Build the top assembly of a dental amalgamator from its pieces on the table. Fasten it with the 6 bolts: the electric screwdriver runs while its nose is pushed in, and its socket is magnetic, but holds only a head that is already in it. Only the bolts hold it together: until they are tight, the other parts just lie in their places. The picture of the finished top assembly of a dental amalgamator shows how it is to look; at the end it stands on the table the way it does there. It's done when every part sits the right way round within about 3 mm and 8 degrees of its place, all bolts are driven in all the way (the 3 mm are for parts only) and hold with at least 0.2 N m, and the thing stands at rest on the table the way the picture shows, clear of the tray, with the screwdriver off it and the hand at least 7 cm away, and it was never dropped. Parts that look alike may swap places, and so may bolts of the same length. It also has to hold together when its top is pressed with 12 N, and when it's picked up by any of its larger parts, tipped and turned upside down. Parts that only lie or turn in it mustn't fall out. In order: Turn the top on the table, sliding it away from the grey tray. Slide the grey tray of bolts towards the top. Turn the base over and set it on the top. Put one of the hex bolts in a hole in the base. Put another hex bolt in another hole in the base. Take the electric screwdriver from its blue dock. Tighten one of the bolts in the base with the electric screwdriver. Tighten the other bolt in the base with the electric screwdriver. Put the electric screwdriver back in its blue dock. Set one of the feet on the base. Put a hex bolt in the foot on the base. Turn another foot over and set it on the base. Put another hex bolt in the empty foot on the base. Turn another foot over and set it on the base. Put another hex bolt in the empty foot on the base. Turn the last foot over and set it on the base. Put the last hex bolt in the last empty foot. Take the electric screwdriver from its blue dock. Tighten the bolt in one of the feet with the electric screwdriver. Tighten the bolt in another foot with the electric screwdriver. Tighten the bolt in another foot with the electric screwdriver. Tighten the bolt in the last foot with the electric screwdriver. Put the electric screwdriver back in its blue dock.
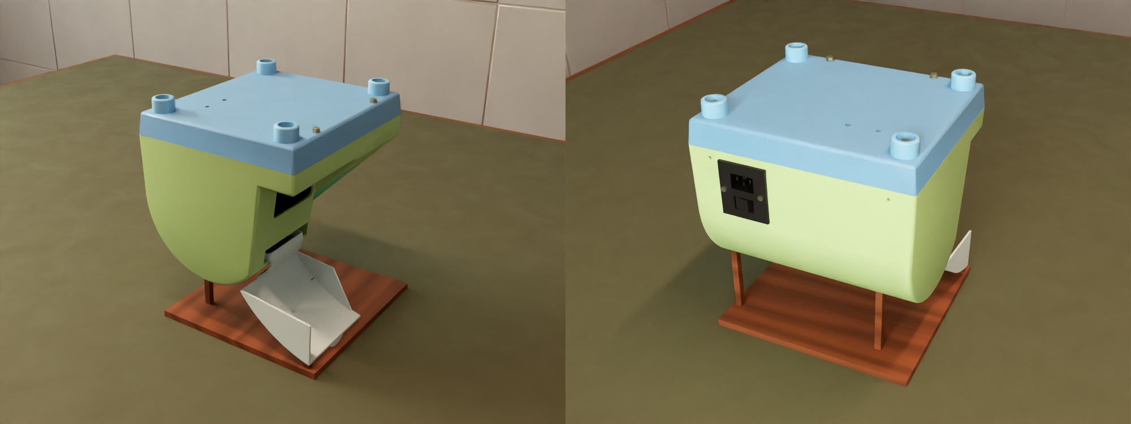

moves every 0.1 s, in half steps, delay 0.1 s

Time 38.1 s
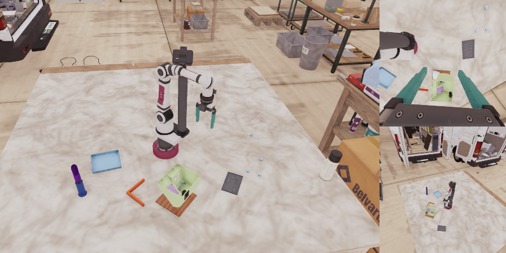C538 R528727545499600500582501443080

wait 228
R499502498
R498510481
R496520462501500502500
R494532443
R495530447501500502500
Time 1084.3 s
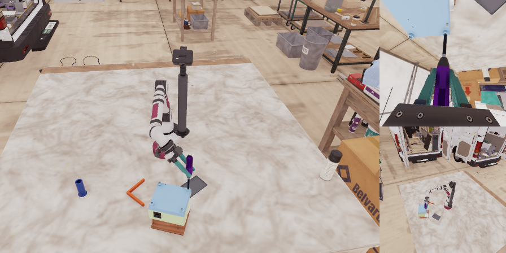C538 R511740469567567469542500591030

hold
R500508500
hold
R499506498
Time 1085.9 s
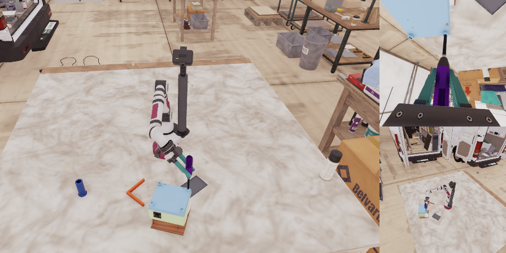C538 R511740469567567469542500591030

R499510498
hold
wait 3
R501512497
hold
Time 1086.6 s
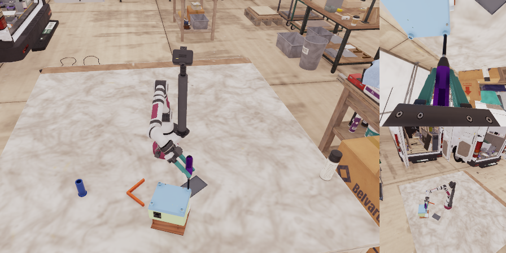C538 R511740469567567469542500591030

hold
R499512498
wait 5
R499514498
hold
hold
hold
R501516497
hold
R500498500500500500500
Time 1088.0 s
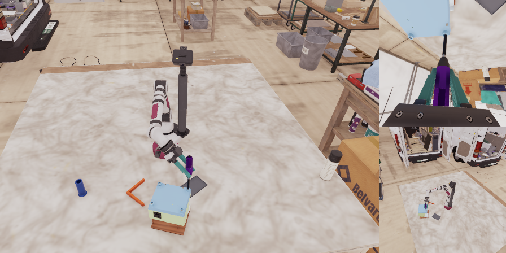C538 R511740469567567469542500591030

hold
hold
hold
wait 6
R501500497499500503500
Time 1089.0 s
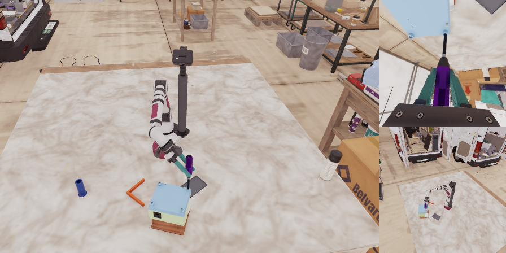C538 R511740469567567469542500591030

R501490497
R500482500
R501476502
R502476499
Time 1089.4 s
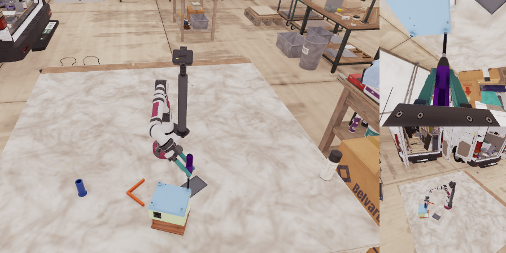C538 R511737469566568468542501591030

R501480497
R501486497
hold
hold
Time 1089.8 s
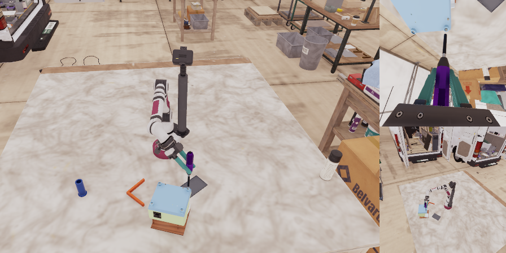C538 R512734469566568469542501591030

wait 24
R498502501
R499512503
R497520503
R498520501
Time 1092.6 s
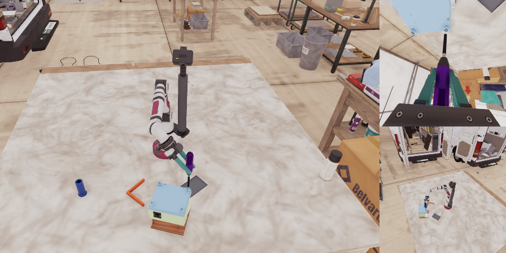C538 R512735469567567468542501591030

R498514501
R500510500
hold
R500504500
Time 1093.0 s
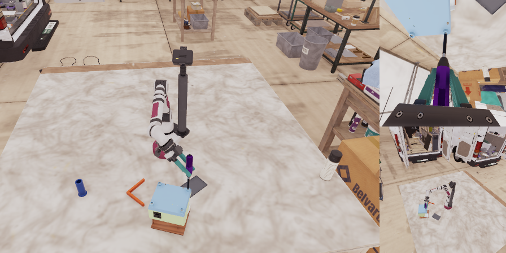C538 R511739469567568468542501591030

hold
hold
R500502500
hold
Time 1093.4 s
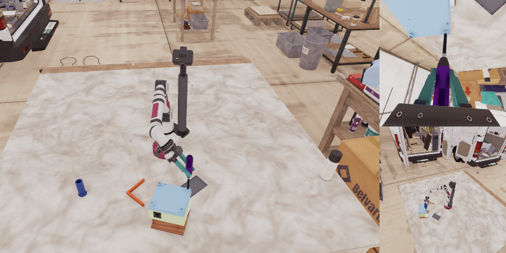C538 R511739469567568469542501591030

R499504498
hold
hold
hold
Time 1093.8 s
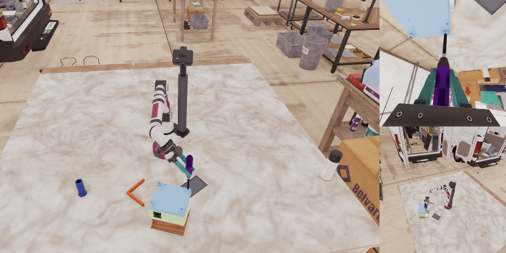C538 R511739469567568469542500591030

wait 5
R500506500
R497508499
R499510498
R499510498
R499508498
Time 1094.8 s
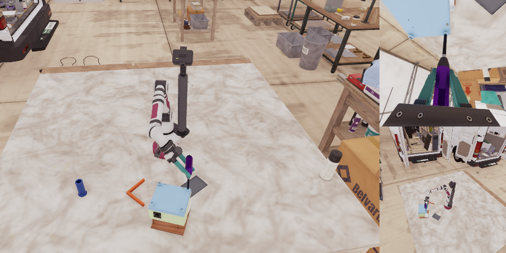C538 R511740469567567469542500591030

R499508498
hold
R501510497
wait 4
R502510499
hold
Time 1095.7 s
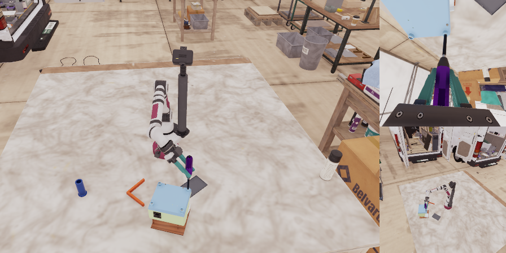C538 R511740469567567469542500591030

hold
R500512500
hold
R499512498
hold
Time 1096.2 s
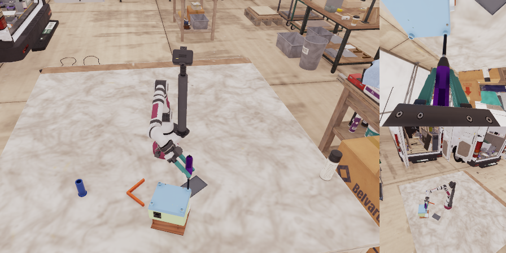C538 R511740469567567468542501591030

hold
R500512496
hold
R501512497
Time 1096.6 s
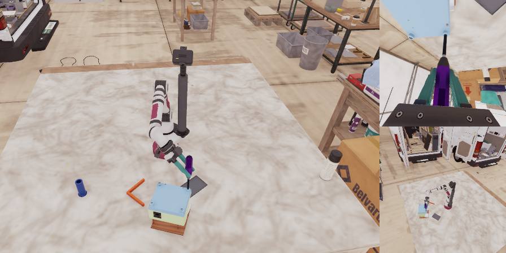C538 R511740469567567469542500591030

R502512499
hold
R500514500
hold
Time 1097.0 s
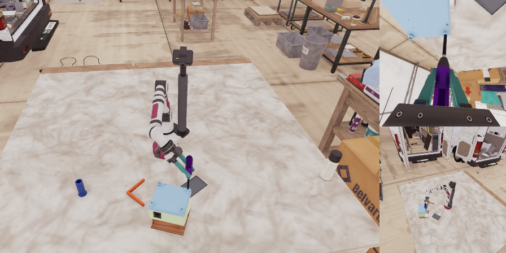C538 R511740469567567469542500591030

hold
hold
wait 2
R501514497
R501516497
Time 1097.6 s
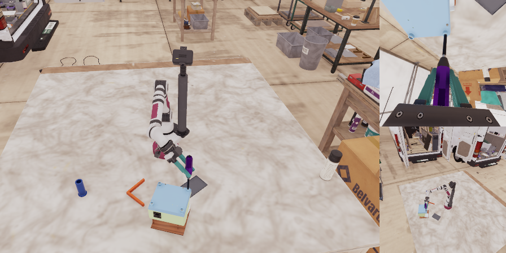C538 R511740469567567468542501591030

hold
hold
hold
hold
hold
R501518497
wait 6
R501520497
hold
R500498500500500500500
hold
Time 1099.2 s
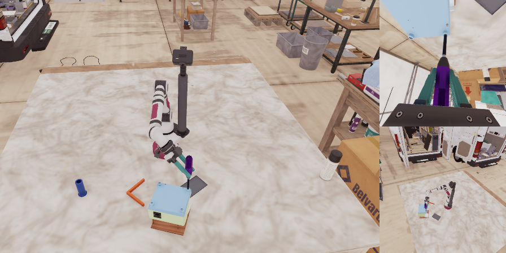C538 R511740469567567469542500591030

hold
hold
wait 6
R499500498
R499492498
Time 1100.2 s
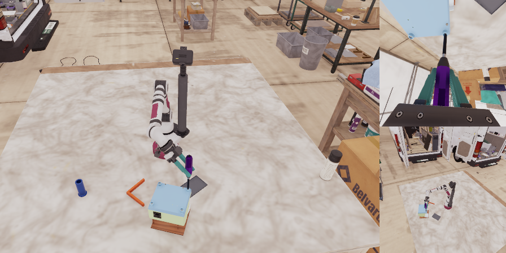C538 R511740469567567469542500591030

R501484497
R502476499
R502476499
R502480499
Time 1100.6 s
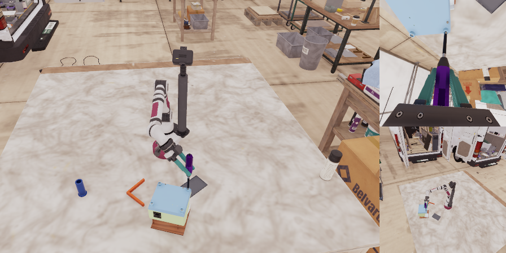C538 R511737469567567469542500591030

R502486499
hold
hold
hold
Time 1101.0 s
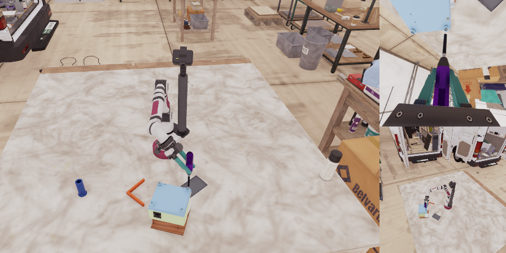C538 R512734469567567469542500591030

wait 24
R498504501
R497512503
R497518503
R496518502
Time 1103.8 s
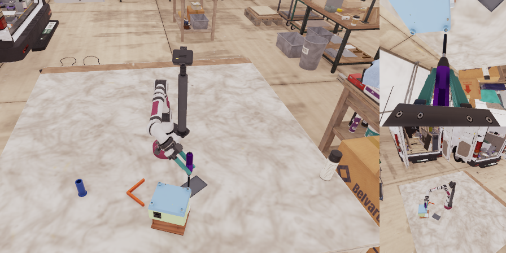C538 R511735469567567469542500591030

R498514501
R498508501
R498504501
R500504500
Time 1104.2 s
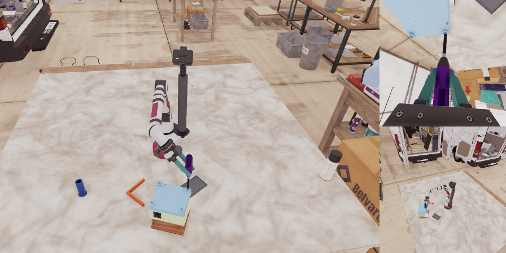C538 R511739469567567469542500591030

hold
R501500502
hold
R499502498
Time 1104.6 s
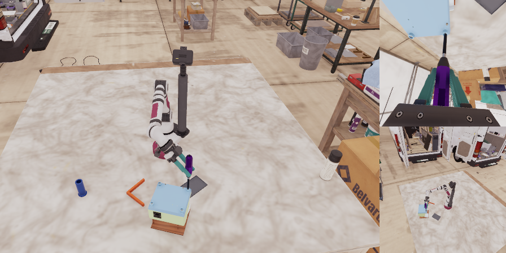C538 R511739469567567469542500591030

hold
hold
hold
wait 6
R499506498
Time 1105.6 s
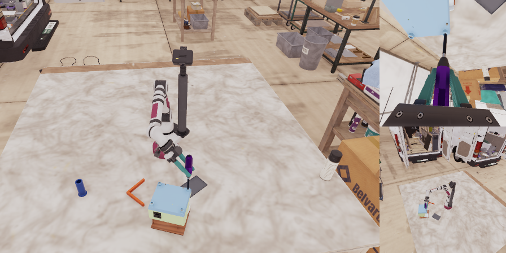C538 R511739469567567469542500591030

R499508498
R499510498
R499510498
hold
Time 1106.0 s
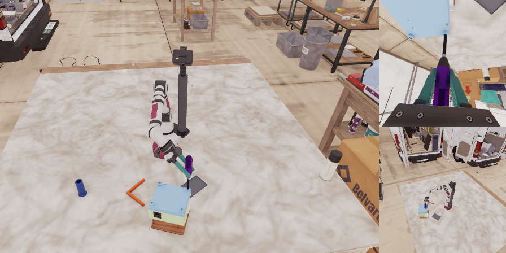C538 R511740469568567469542499591030

hold
hold
R501508497
R500508496
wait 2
R502508499
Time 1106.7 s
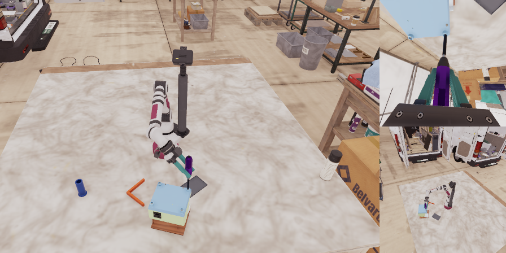C538 R511740469568567470542499591030

hold
R500508500
hold
hold
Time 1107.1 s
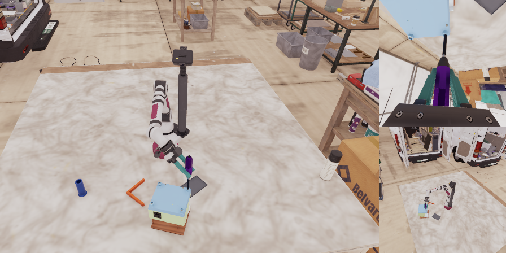C538 R511740469568567469542500591030

R499508498
hold
R499510498
R498510496
hold
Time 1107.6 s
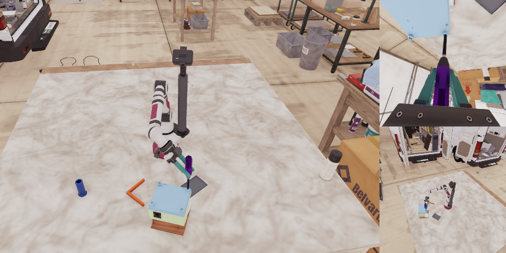C538 R511740469568567469542499591030

R500510496
hold
hold
R499512498
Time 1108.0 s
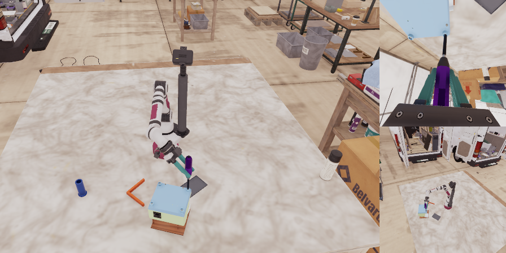C538 R511740469568567470542499591030

hold
hold
hold
hold
hold
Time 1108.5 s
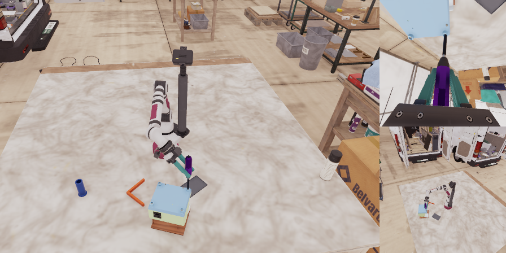C538 R511740469568567469542499591030

hold
hold
R499514498
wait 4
R501516497
hold
hold
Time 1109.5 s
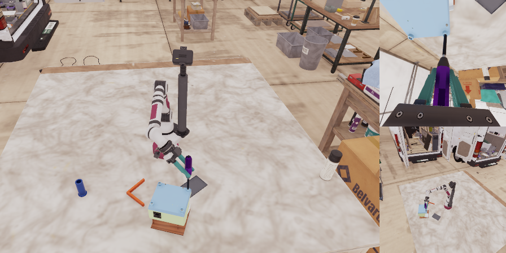C538 R511740469568566469542499591030

hold
hold
hold
R501518497
hold
R500498500500500500500
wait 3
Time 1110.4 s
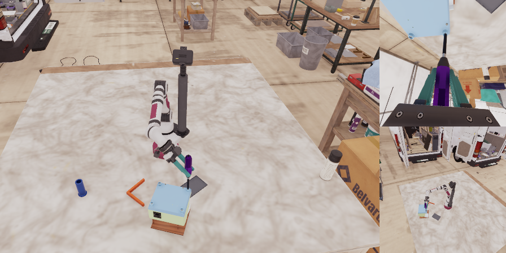C538 R511739469568566469542499591030

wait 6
R500500500
R500492500
R500484500
R502476499
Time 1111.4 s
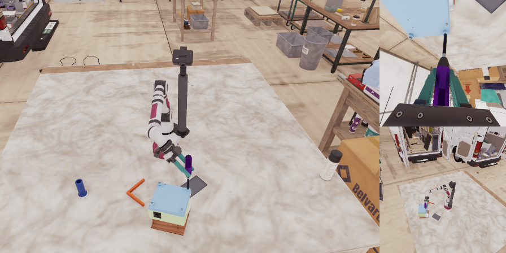C538 R511739469568566469542499591030

R502478499
R503480497
R504484498
hold
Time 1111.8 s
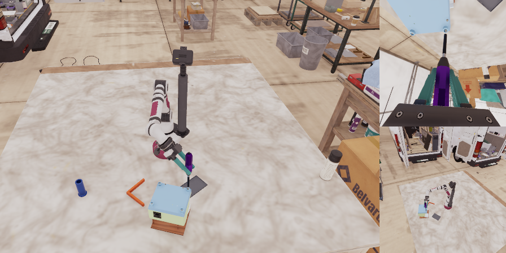C538 R511735469568567469542499591030

hold
hold
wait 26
R496506502
R495516503
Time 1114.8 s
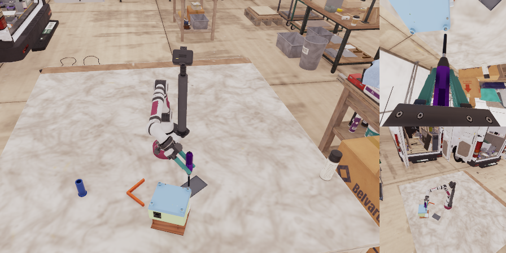C538 R511734469568567469542499591030

R495520503
R498520501
R500514500
hold
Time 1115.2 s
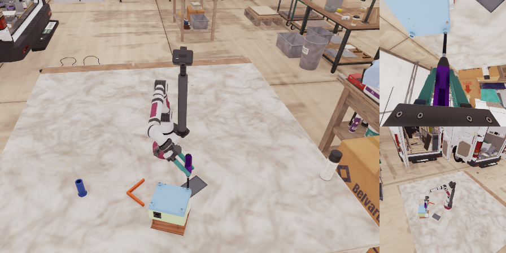C538 R510738469568566469542499591030

R500502500
R500504500
hold
hold
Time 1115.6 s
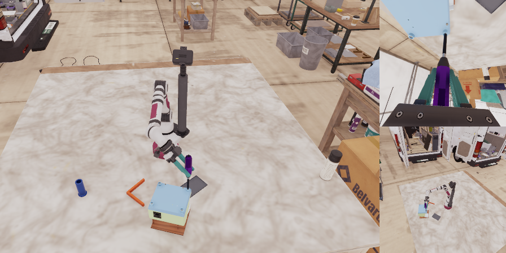C538 R511739469568566469542499591030

hold
R499502498
hold
hold
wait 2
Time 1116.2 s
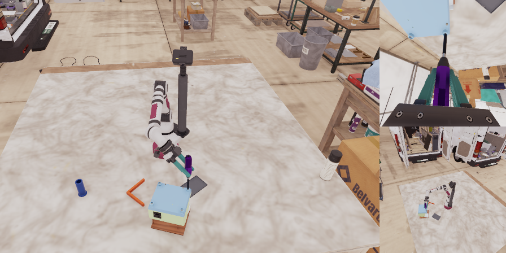C538 R511739469568566469542498591030

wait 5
R500506500
R499508498
R498510496
R498510496
hold
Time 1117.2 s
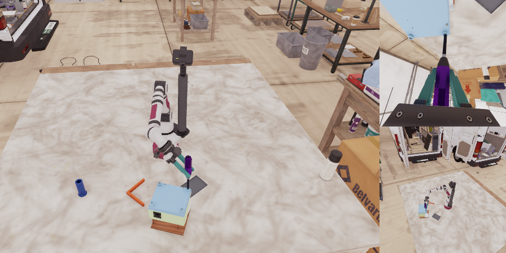C538 R510740469569566470542498591030

R501508497
hold
R499508498
R498508496
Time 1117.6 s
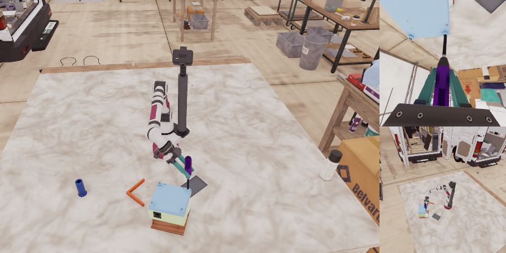C538 R510740469569566470542498591030

hold
R501510497
hold
hold
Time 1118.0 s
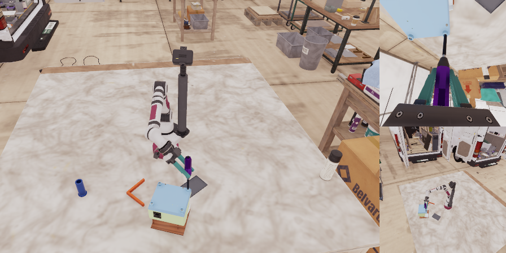C538 R510740469569566470542497591030

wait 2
R500510500
hold
R499510498
R498510496
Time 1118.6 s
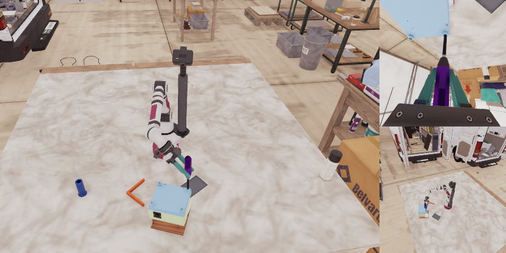C538 R510740469569566469542498591030

hold
R500512496
hold
R501512497
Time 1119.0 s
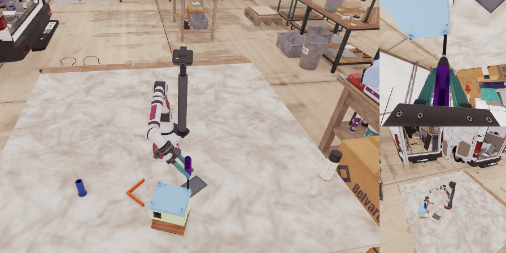C538 R510740469569566470542497591030

hold
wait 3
R502514499
hold
hold
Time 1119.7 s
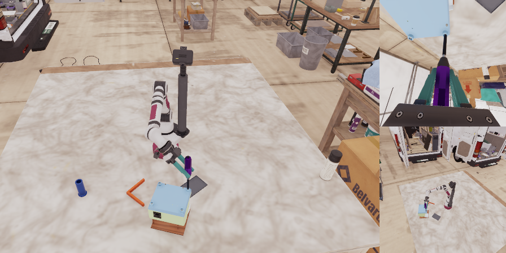C538 R510740469569566470542498591030

R501514497
hold
hold
R501516497
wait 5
R501518497
hold
R500500500500500500500
R500500500499500503500
R502502499499500503500
